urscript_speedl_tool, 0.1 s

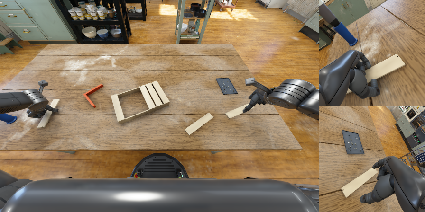R 447 447 293, 0 100 0, 62 0 79, 57, tips 15 -1 125, 15 99 126, 6 44 74, -10 41 66, -22 39 59. L -655 562 310, -3 98 17, 100 2 6, 20, tips 17 -22 107, 17 -70 108, 6 -45 63, -10 -43 56, -22 -42 51. Base. Head 0 53. Camera 1321, 0 85 53, 100 0 0

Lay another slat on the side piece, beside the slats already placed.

speedl(in_tool([0.034, -0.032, 0.014, 0.07, -0.07, -0.53]), a=5) # right
rq_move(136) # right
set_thumb([0.001, 0.041, -0.053]) # right
set_index([0.000, -0.045, -0.050]) # right
set_middle([0.000, 0.000, 0.000]) # right
set_ring([0.000, 0.000, 0.000]) # right
set_little([0.000, 0.000, 0.000]) # right
speedl(in_tool([0.014, 0.031, -0.096, -0.11, -0.02, 0.15]), a=5) # left
rq_move(242) # left
set_thumb([0.000, 0.000, 0.000]) # left
set_index([0.000, 0.000, 0.000]) # left
set_middle([0.000, 0.000, 0.000]) # left
set_ring([0.000, 0.000, 0.000]) # left
set_little([0.000, 0.000, 0.000]) # left
set_base([0.000, 0.000, 0.00])
set_head([0.00, 0.00])
